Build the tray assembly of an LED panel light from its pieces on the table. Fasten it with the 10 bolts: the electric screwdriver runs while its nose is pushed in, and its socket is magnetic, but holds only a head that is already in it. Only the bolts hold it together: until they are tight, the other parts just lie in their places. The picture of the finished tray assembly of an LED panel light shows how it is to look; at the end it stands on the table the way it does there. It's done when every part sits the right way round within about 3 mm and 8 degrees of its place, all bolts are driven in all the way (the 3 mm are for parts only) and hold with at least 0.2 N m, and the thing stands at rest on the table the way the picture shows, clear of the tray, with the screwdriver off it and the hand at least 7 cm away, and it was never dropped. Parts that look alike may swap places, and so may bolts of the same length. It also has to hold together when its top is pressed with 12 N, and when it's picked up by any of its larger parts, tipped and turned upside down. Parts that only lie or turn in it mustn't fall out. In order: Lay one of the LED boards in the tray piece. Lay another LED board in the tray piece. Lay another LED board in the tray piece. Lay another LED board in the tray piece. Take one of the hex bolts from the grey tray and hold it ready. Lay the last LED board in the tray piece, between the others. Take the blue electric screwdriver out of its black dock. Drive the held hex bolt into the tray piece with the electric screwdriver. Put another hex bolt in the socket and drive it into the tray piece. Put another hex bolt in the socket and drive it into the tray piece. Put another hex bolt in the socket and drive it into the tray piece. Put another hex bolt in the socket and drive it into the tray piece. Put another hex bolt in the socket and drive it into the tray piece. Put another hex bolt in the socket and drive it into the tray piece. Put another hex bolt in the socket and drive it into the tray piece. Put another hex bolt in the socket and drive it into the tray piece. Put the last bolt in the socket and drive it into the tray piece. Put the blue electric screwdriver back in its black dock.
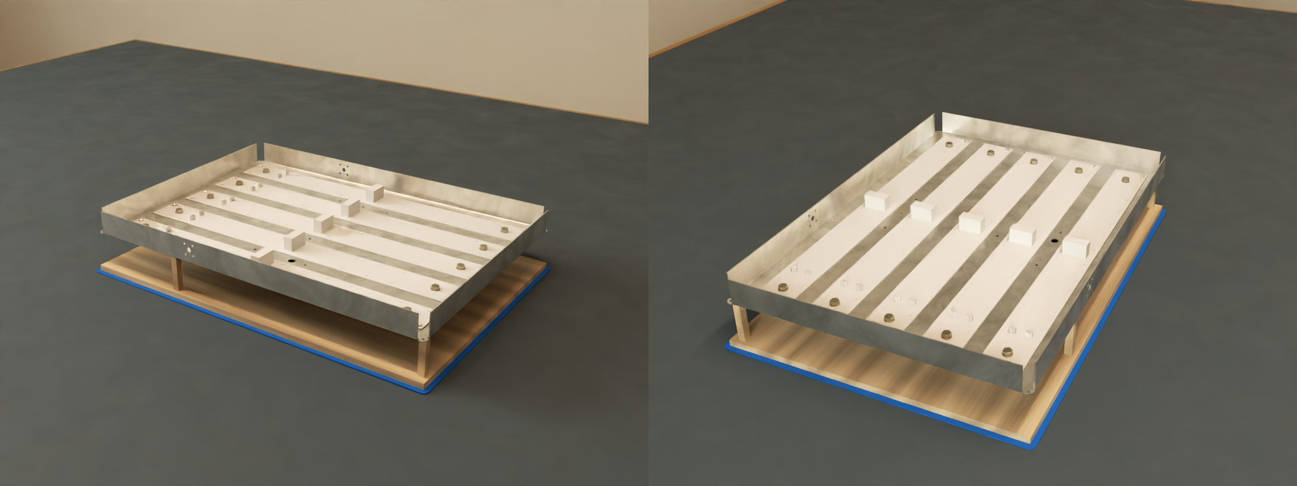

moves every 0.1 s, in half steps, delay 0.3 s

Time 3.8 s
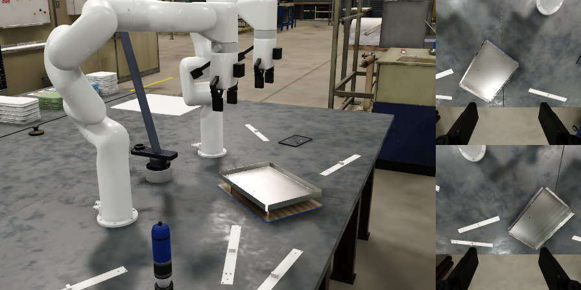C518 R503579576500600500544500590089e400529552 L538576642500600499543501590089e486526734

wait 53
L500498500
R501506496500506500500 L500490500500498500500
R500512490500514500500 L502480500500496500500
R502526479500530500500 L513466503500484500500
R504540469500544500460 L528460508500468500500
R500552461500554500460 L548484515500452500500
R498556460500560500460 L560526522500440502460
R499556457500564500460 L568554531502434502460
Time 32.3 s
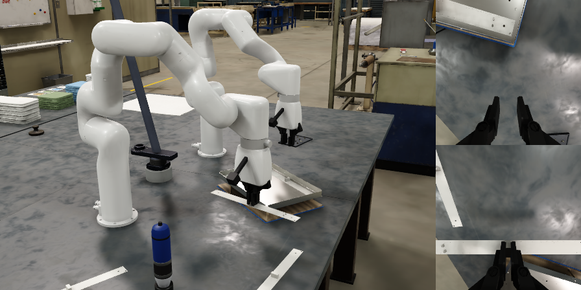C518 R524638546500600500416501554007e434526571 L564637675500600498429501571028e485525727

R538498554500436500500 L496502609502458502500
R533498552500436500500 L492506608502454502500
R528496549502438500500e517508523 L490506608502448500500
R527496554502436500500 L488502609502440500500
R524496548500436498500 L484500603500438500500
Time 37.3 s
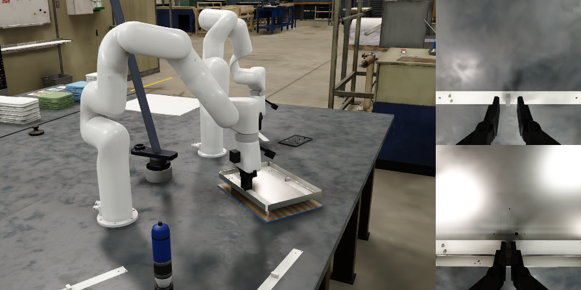C518 R520651598500600501547501412007e438528581 L544658794500600500527500404028e503526731

R502504500 L500518498
R502502500 L498510500
L500504500
hold
L500500500500500500472
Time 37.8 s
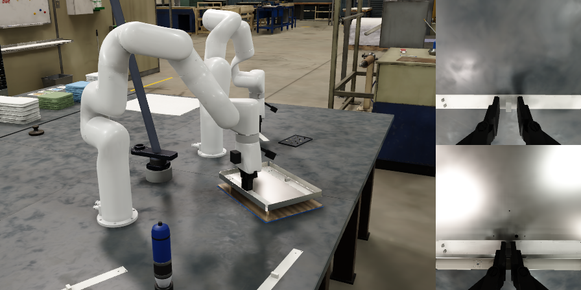C518 R521652599500600500547500412007e439528581 L543662794500600500527500404028e507528732

hold
R498502500
hold
hold
hold
hold
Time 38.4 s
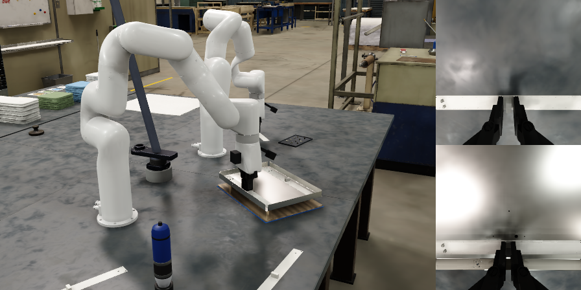C518 R521652599500600501547501412007e439528581 L543662794500600500527500404008e507528732

hold
hold
hold
R500502500
hold
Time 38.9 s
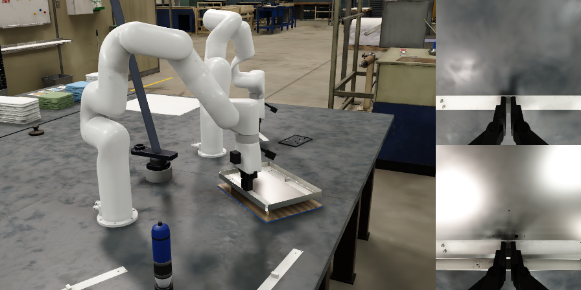C518 R521652599500600500547500412007e439528581 L543662794500600500527500404007e507528732

R502502498
R502504500
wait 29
R502504500500500498517
hold
hold
hold
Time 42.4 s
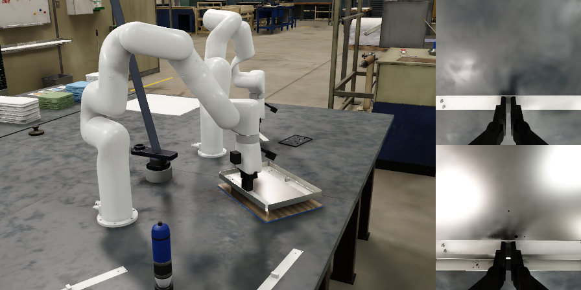C518 R521652598500600500547500412007e439528582 L543662794500600500527500404007e507528732

hold
hold
R500494498 L502494500
R500484498500502500500 L502482500
R501462496500504500500 L502460500
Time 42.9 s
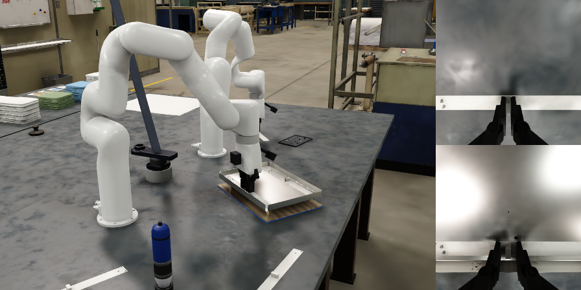C518 R521653599500600500547500412024e439528582 L543662794500600500527500404007e507528732

R502438491500504500500 L500438498
R506430468500512500500 L500420488
R505444436500520502500 L502412471498498500500
R505468405500528502504 L506424448
R507486396500530500500 L514454421498496502500
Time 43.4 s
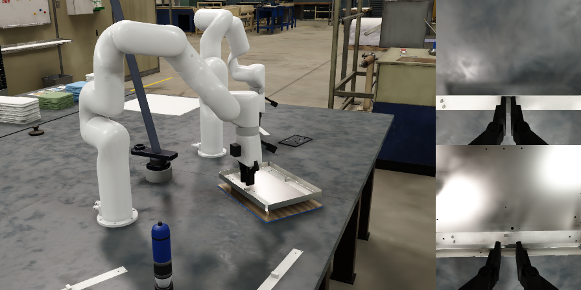C518 R521642596501600500543500410024e433526576 L544651793501600501527501404007e492525729

R506498392500530502500 L520482400
R512498387500530502500 L525494393500496500500
R514496387500530500500 L523496395500496500500
R512498387500530500500 L522498389
R508500388498530500500 L521498392498498500500
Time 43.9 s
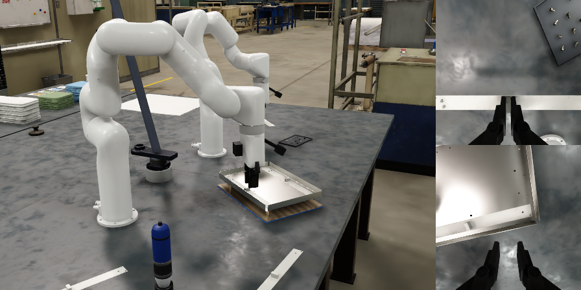C518 R523637569500600501519501402028e431525570 L548640773500600501530501405007e471527721

R506498391498530500500 L521498394498496500500
R507500394500530500500e535508509 L521498396498496500500
R510502390500532500500 L521496394498496500500
R512504391500530500500 L518496390
R514502389498530500500 L515492387498496498500
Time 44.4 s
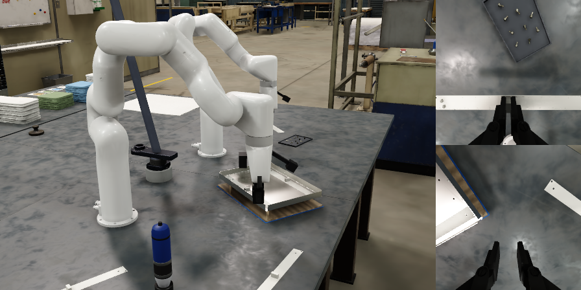C518 R526637541500600501491501400028e437527570 L554639745500600501533501406007e463529719

R512502389498530500500 L509496384
R511502394500530500500 L507496386498496500500
R508506388500530500500 L506500382
R506508391500530500500e563538479 L506498382498496500500
R512524408500526498500 L504498383
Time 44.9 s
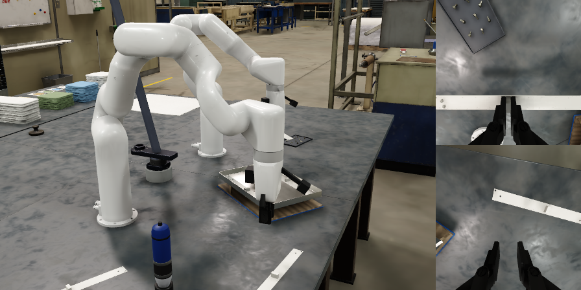C518 R529638513500600501465500406028e452533571 L557638716500600501536501407007e462530721

R512554428500520498500 L506496382498496498500
R510576457500512500500 L503498385
R504574489 L499498394498496500500
R500560498 L496500393498496500500
R496544503 L494502391498496500500
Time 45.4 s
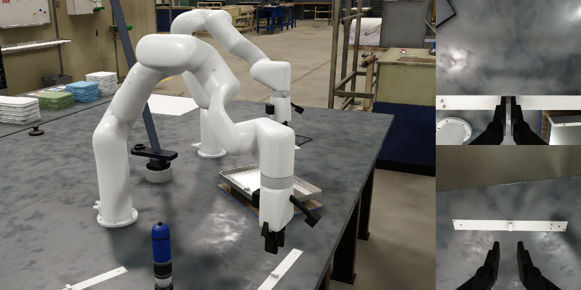C518 R532648491499600501446501416028e468544564 L558637686500600501539501408007e470527721

R498526502 L487504388498496500500
L480502392
L477500397500496498500
L477500397
L480498392498496500500
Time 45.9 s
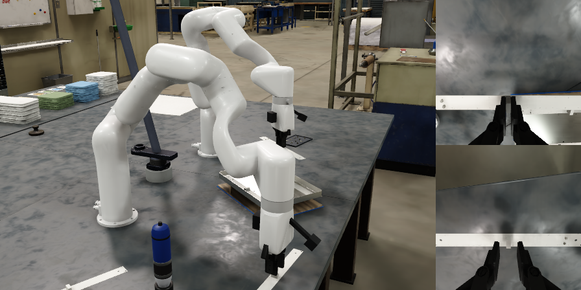C518 R531657491500600501446501416028e471547563 L555638658499600500542501409007e483525716

L482498391
L481498389498496500500
L480502392500496500500
L484514403
L488538423500498500500
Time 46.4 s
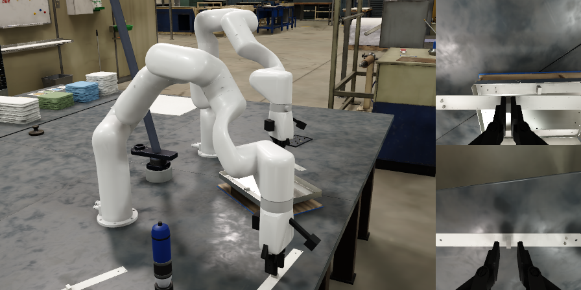C518 R531657491500600501446501416028e471547563 L550637630499600500545500411007e498526708

L491556449
L495558475
L498548492
L500534502
L500520502
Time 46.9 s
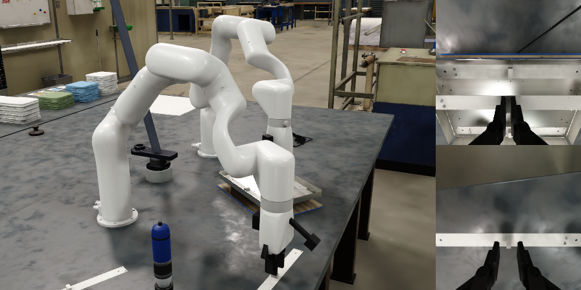C518 R531657491500600501446501416028e471547563 L547647612499600501547501412007e514532697

hold
hold
hold
hold
hold
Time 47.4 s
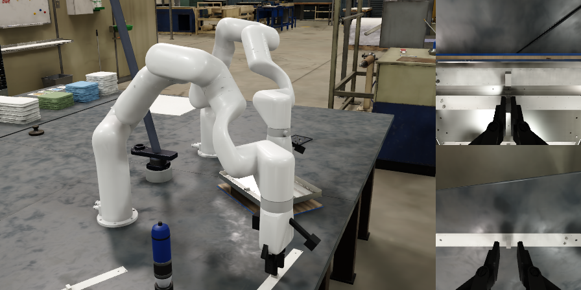C518 R531657491500600501446501416028e471547563 L547652613499600500547500412007e516533696

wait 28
R500504500 L500502500
R502510500 L502502502
R502516500 L505504503
R504518497
R502518498 L502504502
hold
hold
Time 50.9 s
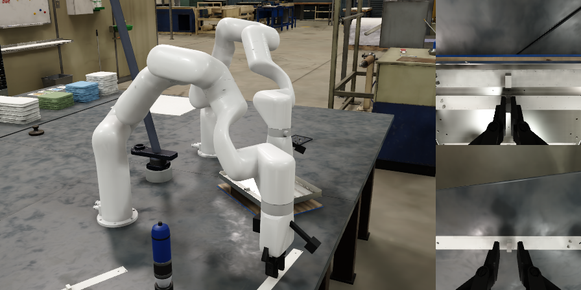C518 R532660491500600501446501416028e472549562 L548653613499600500547500412007e517534696

R500500498500500500472
hold
hold
L502502500
hold
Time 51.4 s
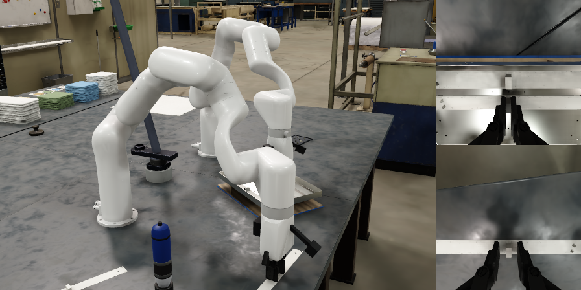C518 R532662491500600501446501416026e473549562 L548653613499600500547501412007e517534696

hold
hold
hold
hold
hold
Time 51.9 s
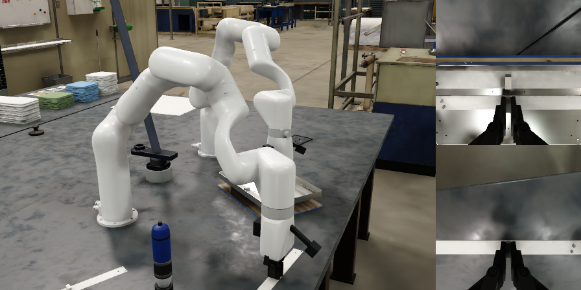C518 R532662491500600501446501416007e473549562 L548653613499600500547501412007e517534696

hold
L502502500
L502504500
hold
L502506500
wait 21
L502506500
hold
hold
hold
hold
hold
hold
hold
hold
hold
hold
L502506500500498500517
hold
hold
hold
L498504502500500500500
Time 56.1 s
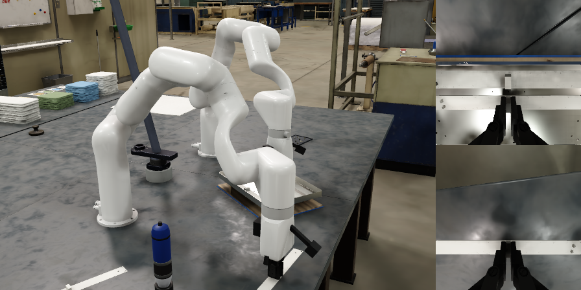C518 R532662491500600501446501416007e473549562 L548653613499600500548501412007e517534695

hold
R500496500 L496500503
R500488500 L498490502
R500470498500502500500e492490512 L498472502
R502446498500504500500 L503446504
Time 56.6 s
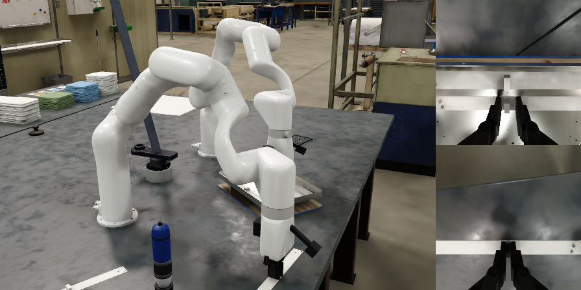C518 R532662491500600501446501416007e473549562 L548653613500600500548500412023e517534695

R503424505500506500500 L506432519
R502408520498508500500 L517438552500502500500
R499418545500510500500 L523462581500502500485
R500444571500516500500 L526484597
R496476591500520502500 L524498597
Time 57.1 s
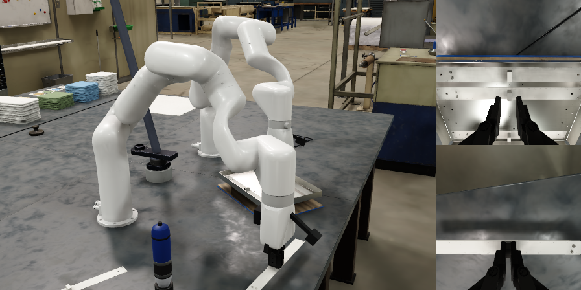C518 R532649491500600500443501418007e467543565 L549642616500600500548500412024e508529702

R499490604500520502500 L522506600502500502500
R499494602500520502500e459476537 L523506601
R499498602500522502500 L523508601500502500500
R502498608500524502500 L525508603
R498496609500530500500 L526508607
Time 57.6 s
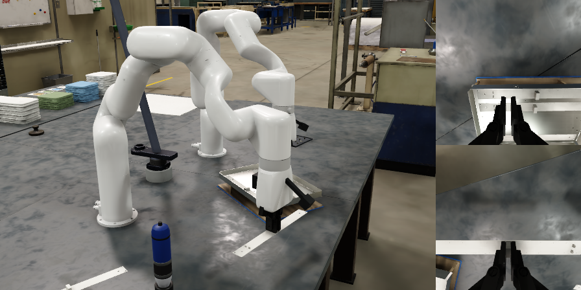C518 R532638512501600500431500427007e454534575 L555639641500600500547500412008e494525711

R494500608500536500500 L525508603
R493500606502544500500 L523508603502502500500
R494500608502550502500 L521506602
R495498603500556502500e469490508 L519504600
R497496603500562500500 L519506600
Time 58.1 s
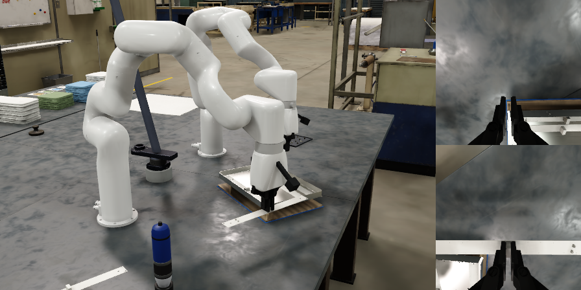C518 R531638540500600500414500449007e443529578 L561642668500600499546500411008e484525716

R496496599500564500500 L521510604
R498496590500564500500 L524510605
R497498584502564500500 L525508603500502500500
R498498580502564500500e492500520 L525508601
R500498578500566500500 L525504603
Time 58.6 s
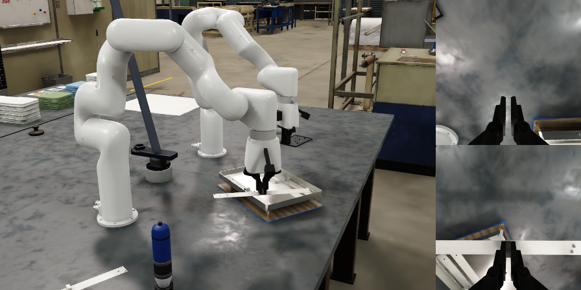C518 R529637566500600500400500499007e436527579 L566643695500600500545500411008e481525718

R502496579500564502500 L525504601502500500500
R501496575500564500500 L525504601
R501498573500562500500 L523504603
R501500573500560500500 L522506606502500500500
R503512565502554500500 L522508598502502500500
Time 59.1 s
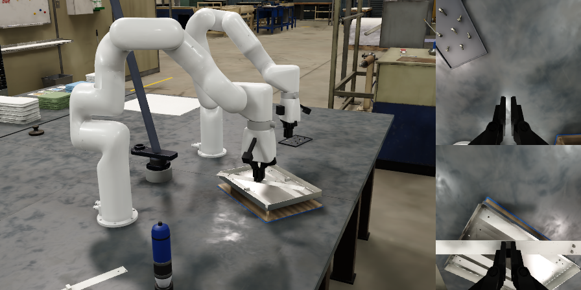C518 R529636587500600500416500555007e434528586 L573645721500600500544500410008e487524720

R500536549502542500500 L520510588
R498554529500528500500 L517508574
R500556508 L510504551
R502548498 L504500528
R501536496
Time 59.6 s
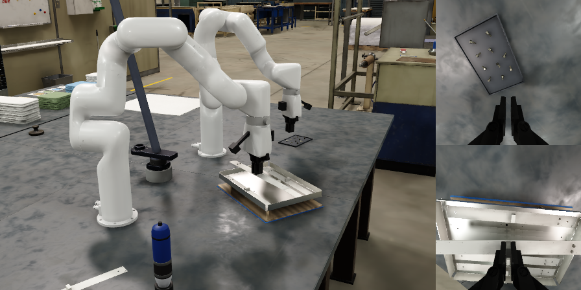C518 R529641603500600500450500587007e436532598 L578647747500600500543500410008e497525723

R502522500
R502510500
R500504500
hold
hold
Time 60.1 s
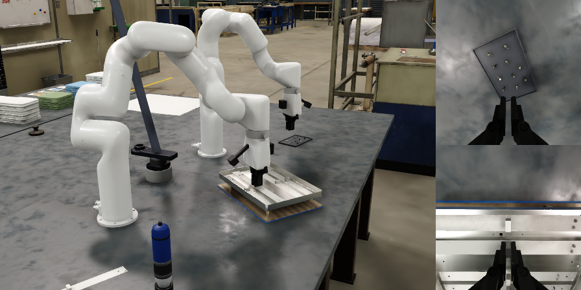C518 R529651604501600500453500588007e439535602 L579647752500600500543500410008e498525723

R500500500500502500500
hold
R500500498500500500500
hold
hold
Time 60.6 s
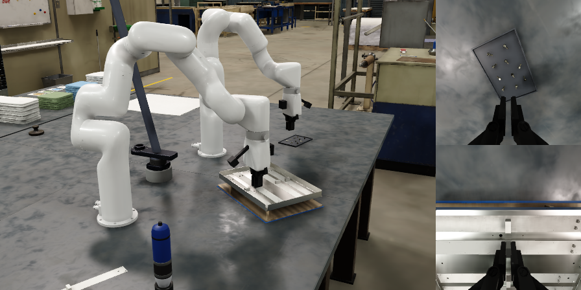C518 R529651604501600500453500588007e439535602 L579647752500600501543501410008e498525723

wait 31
R500502502 L504502501498496502500
L509506504498488502500
R500504502 L520512508497474507500
L529516514496460511500
R500504500 L538520517493450514500
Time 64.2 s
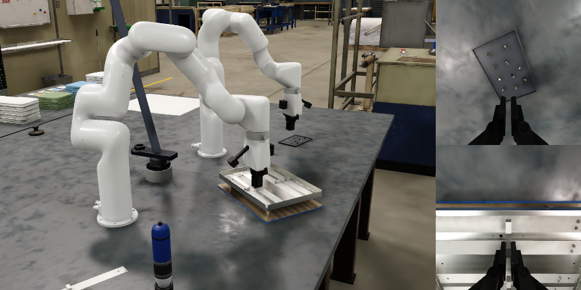C518 R529651604501600500453500588007e439535602 L580648752499600500546500411008e500525723

L543522520491442514500
R498502500 L545524521490440512500
R500502498 L547524521488442511500e566530525
R500504498 L543526520487444509500
R500504500 L538522515487450507500
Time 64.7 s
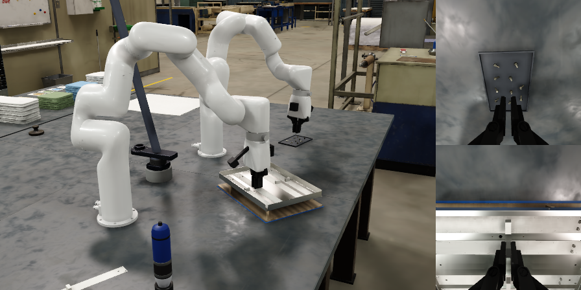C518 R529652604501600500453500588007e440535603 L589653756490599491580503440008e517530726

R498504500 L526520509491466504500
R498504500 L514518509495480503500
L505512503
hold
hold
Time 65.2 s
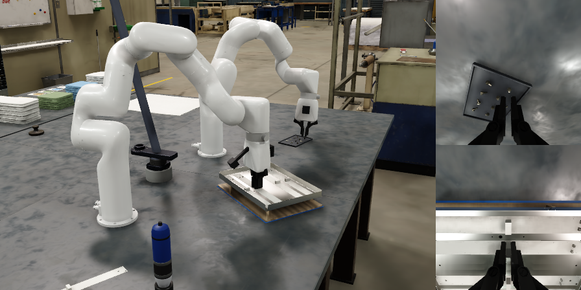C518 R530652604501600500453500588007e440535603 L598658760490597478596504474008e529537732

hold
hold
L500500500
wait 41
L500500498500498500500
L499504496500494500500
L499506494500492500500
L497508496
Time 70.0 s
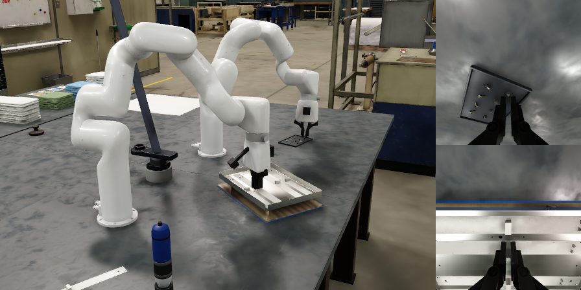C518 R530652604501600500453500588007e440535603 L598659760490597478597504475008e529537732

L498508498
hold
R498502500 L500506498
hold
hold
